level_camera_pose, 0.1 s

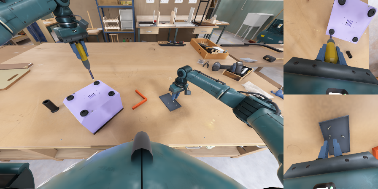R 231 494 446, -1 100 1, -91 0 -42, 17. L -300 207 476, 0 100 0, -56 0 -83, 29. Base. Head 0 46. Camera 541, 0 72 69, 100 0 0
R558623362499600501409500458017 L425552369500600500444500417029 B500500500 E500500

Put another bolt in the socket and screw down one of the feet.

R558623361 L425553369500600500444500417000 E500499
